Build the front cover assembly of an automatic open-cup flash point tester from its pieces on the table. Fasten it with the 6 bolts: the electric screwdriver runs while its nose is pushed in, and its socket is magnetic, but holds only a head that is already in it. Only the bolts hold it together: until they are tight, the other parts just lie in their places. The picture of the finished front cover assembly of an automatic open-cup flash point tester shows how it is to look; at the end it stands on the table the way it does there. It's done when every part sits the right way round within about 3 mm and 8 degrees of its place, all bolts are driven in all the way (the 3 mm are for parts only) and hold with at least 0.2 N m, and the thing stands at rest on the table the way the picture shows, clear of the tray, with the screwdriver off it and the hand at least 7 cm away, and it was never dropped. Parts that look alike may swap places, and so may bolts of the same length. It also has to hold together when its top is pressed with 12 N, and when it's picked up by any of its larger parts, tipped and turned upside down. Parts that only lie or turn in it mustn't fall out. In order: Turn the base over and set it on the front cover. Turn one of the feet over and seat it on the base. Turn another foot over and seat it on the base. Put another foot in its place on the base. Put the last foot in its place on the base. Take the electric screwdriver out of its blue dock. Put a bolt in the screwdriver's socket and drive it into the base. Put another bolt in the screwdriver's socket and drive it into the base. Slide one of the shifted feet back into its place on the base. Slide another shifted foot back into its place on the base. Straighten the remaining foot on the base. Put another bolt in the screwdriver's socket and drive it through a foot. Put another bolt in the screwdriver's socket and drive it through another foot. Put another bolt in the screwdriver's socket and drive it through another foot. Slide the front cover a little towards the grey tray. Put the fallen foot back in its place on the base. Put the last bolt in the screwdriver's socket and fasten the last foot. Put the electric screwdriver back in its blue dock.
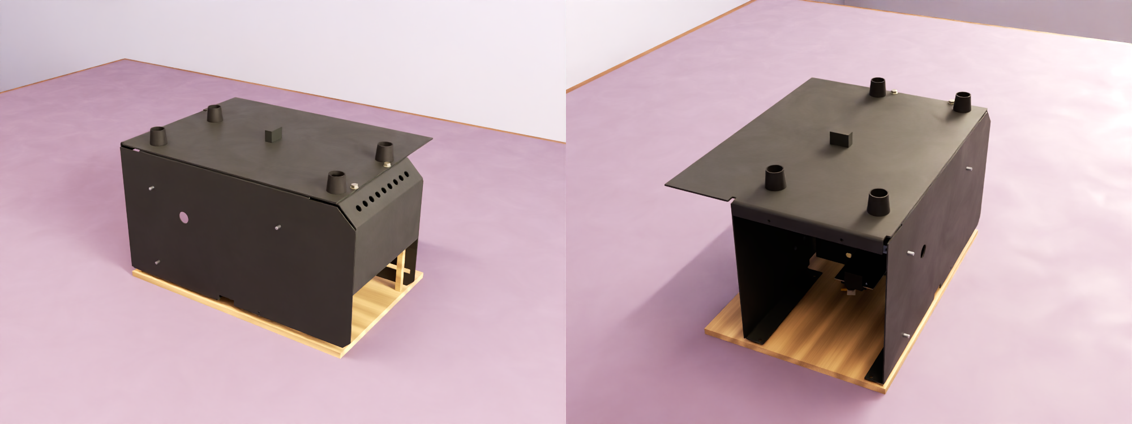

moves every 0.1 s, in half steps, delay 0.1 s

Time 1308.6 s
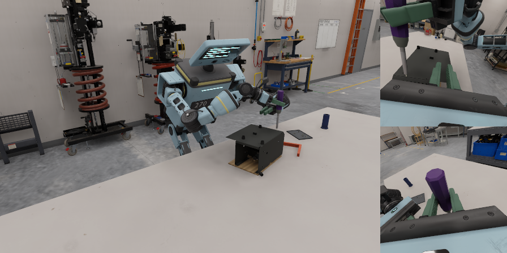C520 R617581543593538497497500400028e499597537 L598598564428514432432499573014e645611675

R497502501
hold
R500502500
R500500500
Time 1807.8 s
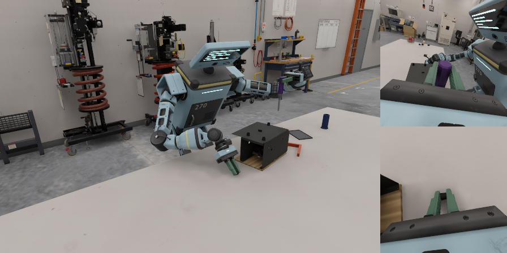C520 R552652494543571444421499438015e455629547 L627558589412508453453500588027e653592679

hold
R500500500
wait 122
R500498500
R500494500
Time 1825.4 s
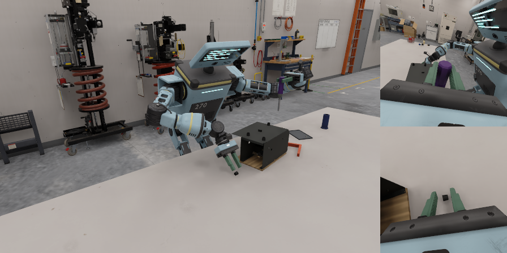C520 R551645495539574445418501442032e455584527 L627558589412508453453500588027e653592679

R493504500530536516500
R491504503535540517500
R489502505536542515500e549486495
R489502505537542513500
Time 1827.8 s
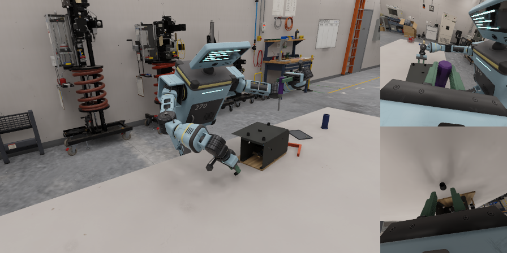C520 R550647495548579538438500579034e469595528 L627558589412508453453500588027e654592679

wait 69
R500502500
R498506499
R498508499
R500508500
R502510501
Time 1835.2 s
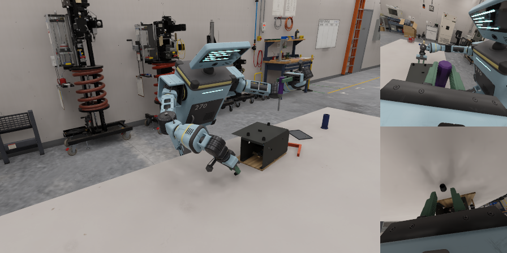C520 R550648495548579538438500579034e469596528 L627558589412508453453500588027e654592679

R500510500
R500508500
R498508499
R498508499
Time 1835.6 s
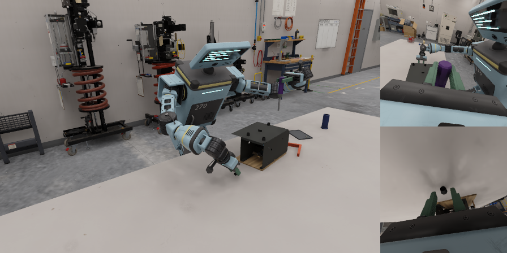C520 R550650495548579538438500579034e469597528 L627558589412508453453500588027e654592679

R500508500
R500506500
R500506500
R500504500
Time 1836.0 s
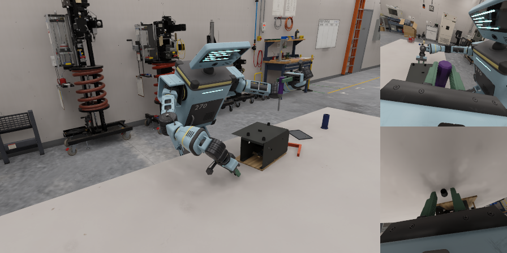C520 R550652495548579538438500579034e470597529 L627558589412508453453500588027e654592679

R500504500
R499504502
R499506502
R500506500
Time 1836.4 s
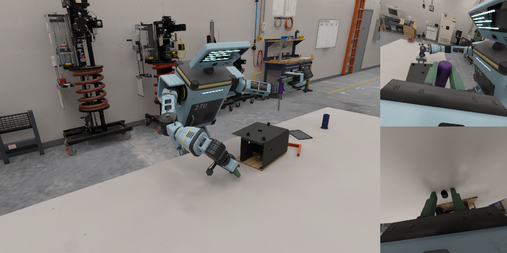C520 R550653495548579538438500579034e470598529 L627558589412508453453500588027e654592679

R500500500 L500500500
hold
hold
hold
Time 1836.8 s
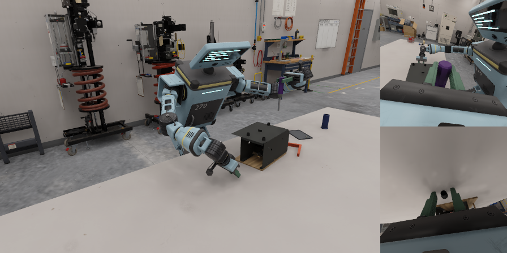C520 R550653495548579538438500579034e470598529 L627558589412508453453500588027e654592679

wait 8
R500498500500500500497
hold
R500500500500500500497
hold
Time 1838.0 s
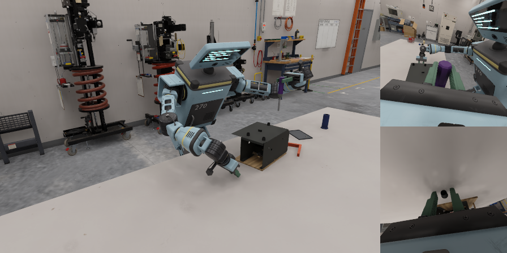C520 R550653495548579538438500579028e470598529 L627558589412508453453500588027e654592679

R500500500500500500497
hold
R500500500500500500497
hold
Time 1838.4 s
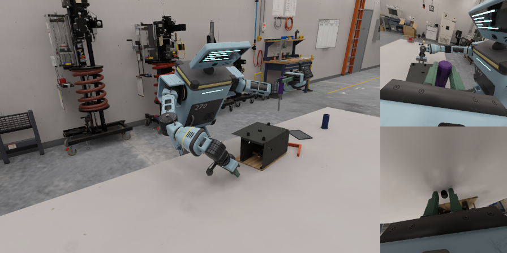C520 R550653495548579538438500579022e470598529 L627558589412508453453500588027e654592679

R499500502500500500497
hold
R500500500500500500497
hold
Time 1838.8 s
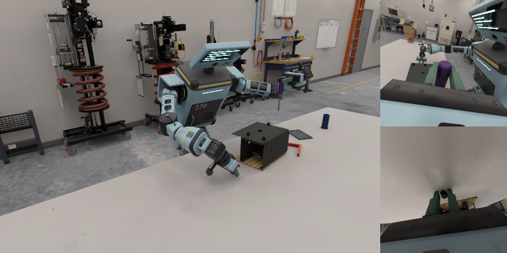C520 R550653495548579538438500579016e470598529 L627558589412508453453500588027e654592679

R500500500500500500497
hold
R500500500500500500497
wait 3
R500498500500500500497
hold
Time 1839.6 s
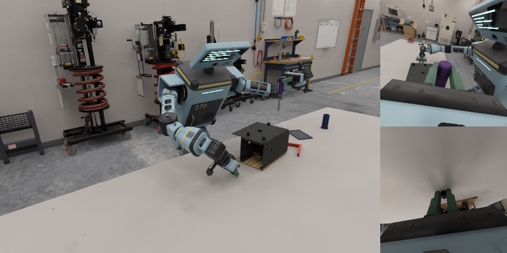C520 R550653495548579538438500579015e470598529 L627558589412508453453500588027e654592679

hold
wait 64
R499496502 L498502499
R499486502499496502500 L496510495
R499470502495488504500 L496524492
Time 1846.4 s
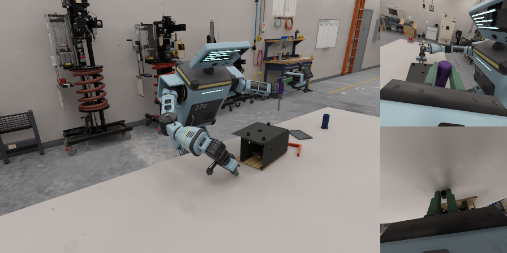C520 R550652495548579538438500579015e470598529 L627559589412508453453500588027e654593679

R499452504490476510500 L496538488
R500436507485464514500 L495550482
R503428507480452515500 L495554479
R503424507477446516500 L493558478
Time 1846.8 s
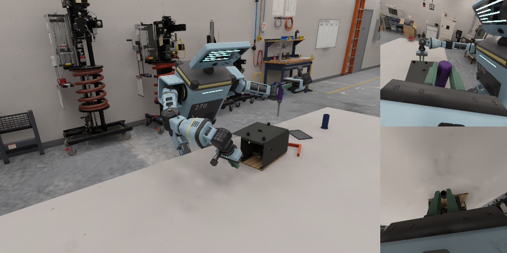C520 R550641496533586540423501564015e474591527 L625568586412508453453500588027e653596678

R503422507474446516500 L492558480
R505422506474446513500 L491554482
R510424507472444509500 L491550482
R514426507471444507500 L491546482
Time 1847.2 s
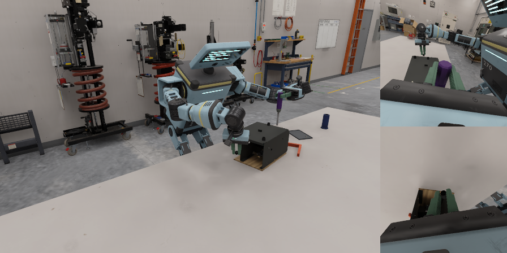C520 R551624498509595531404501527015e483578527 L624580581412508453453500588027e651602677

R520428509471446504500 L493542485
R528434512471446499500 L495534489
R537440516471446497500 L496522495
R546446522470446494500 L497510498
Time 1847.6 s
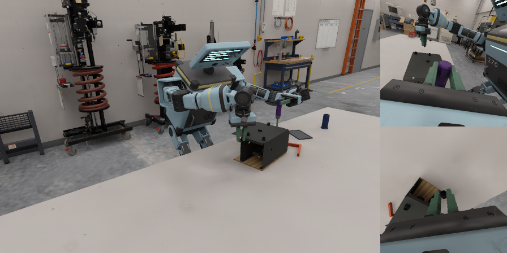C520 R556609500499600510401501485015e488568528 L622589578412508453453500588027e649606675

R554452528472446491500 L498502499
R560460532473446486500
R566470538474446485500
R568482542475446483500
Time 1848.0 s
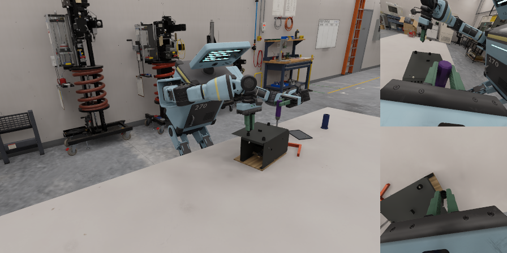C520 R568599506507599489415501447015e491561530 L622590578412508453453500588027e649606675

R571488545478446480500
R572494543482446477500
R573496546484444474500
R573496548487446474500 L500500500
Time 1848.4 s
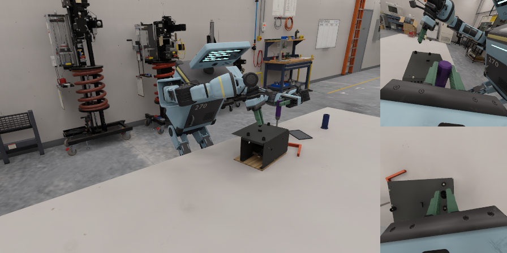C520 R584597516529594481444500417015e493562531 L622590578412508453453500588027e649606675

R572494550489446473500
R573494553492444470500
R571496552494446469500e512528501
R570500553497446469500 Le503494499
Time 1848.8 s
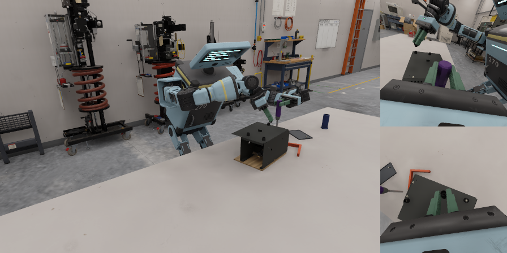C520 R600596527554584491483501401015e495567531 L622590578412508453453500588027e649606675

R572502555502446470500
R569506555504446469500
R563520553506446470500
R552528548508448471500
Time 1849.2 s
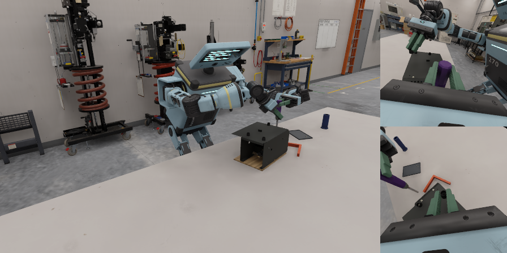C520 R615597539570570518524501403015e501576533 L622590578412508453453500588027e649606676

R539540539510452475500
R525548527509460480500
R514548515506474487500
R504540508503486492500
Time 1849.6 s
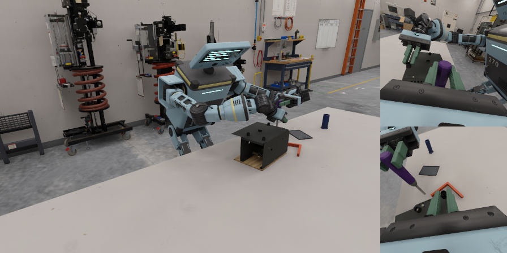C520 R623606546570555546554501416015e510589539 L622590578412508453453500588027e649606676

R501524503
R500514500
R500506500
hold
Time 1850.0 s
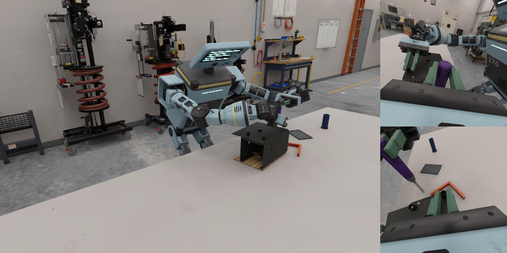C520 R623611547569553549558500418015e512593541 L622590578412508453453500588027e649606676

hold
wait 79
R500504500
R499508502
R499510502
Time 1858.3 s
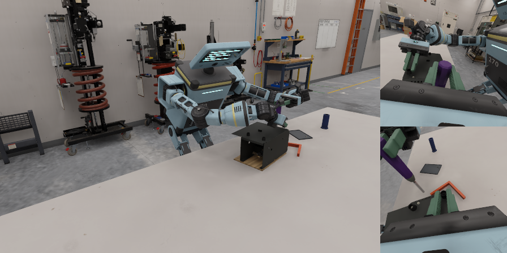C520 R623611547569554549557500418015e512593541 L622590578412508453453500588027e649606676

R499508502
R499508502
R499508502
R499506502
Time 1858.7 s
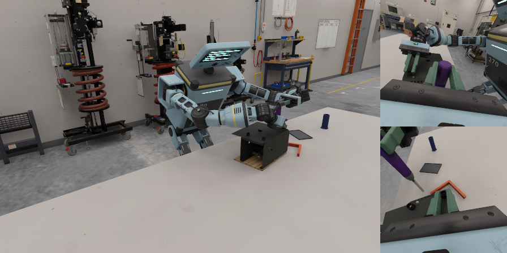C520 R623613547569554549557500418015e511594541 L622590578412508453453500588027e649606676

R500504500
R500504500
R500500500 L500500500
hold
hold
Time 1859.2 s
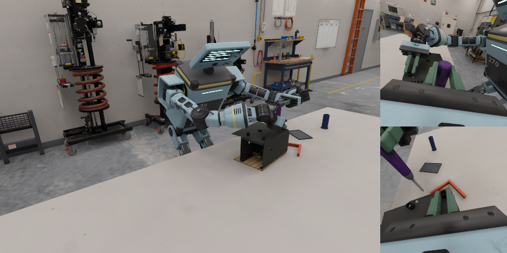C520 R623614547569553549557500418015e511595541 L622590578412508453453500588027e649606676

hold
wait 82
R500502500500500500513
hold
hold
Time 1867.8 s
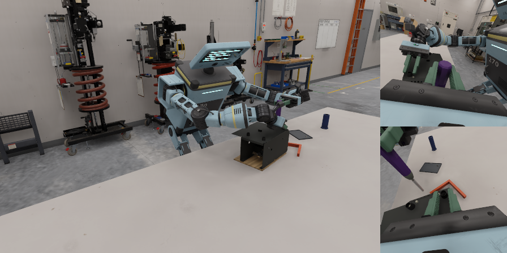C520 R623614547569554549557500418027e511595541 L622590578412508453453500588027e649606676

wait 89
R498496499500500500503 L500494500
R498486499 L498486499
R493472500501500498510 L494470498
R481454499 L492450497
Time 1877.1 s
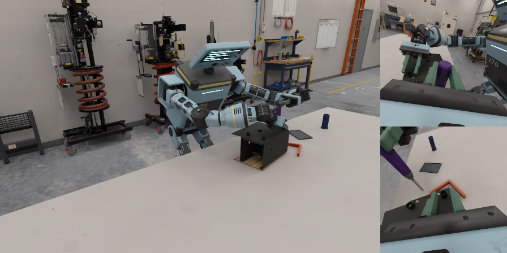C520 R623613547569554549557500418031e511594541 L622589578412508453453500588027e650605675

R467442499502502497508 L492432494
R452434496505506493500 L491420492
R439434494505506493509 L488416489
R429434494505504493500 L483418486
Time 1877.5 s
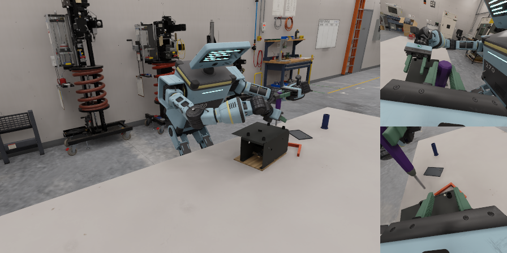C520 R618603547571551548556500417048e503592536 L621578577412508453453500588027e651601672

R427436496505504493505 L476422481
R427440496505504493500 L467428474
R427440493506504492500 L460438467
R426442495506506492500 L451454461
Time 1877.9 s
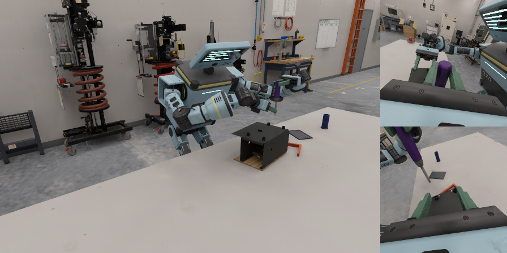C520 R601587546576546546552500415062e487590530 L615558573412508453453500588027e652594663

R430444495505504493500 L444468454e493478454
R436450497503504495500 L438480450
R445458496503504495500 L433492446
R457468495503502495500 L433502446
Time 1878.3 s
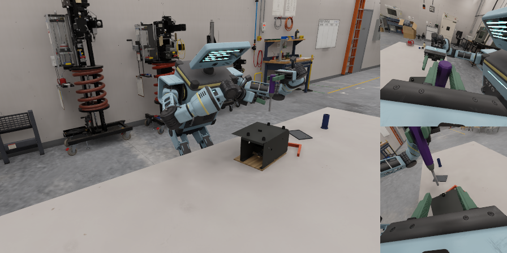C520 R585575545580540544549500413062e473589527 L603551563412508453453500588027e650589653

R471476497 L435508450
R483486500503500499500 L441516455
R491492499 L451520461
L466522472
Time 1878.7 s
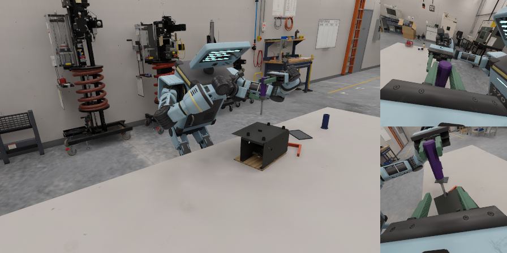C520 R578570544582537544548500412062e467588526 L590552553412508453453500588027e646590642

L476520481
L487514491
L495506497
L498502499
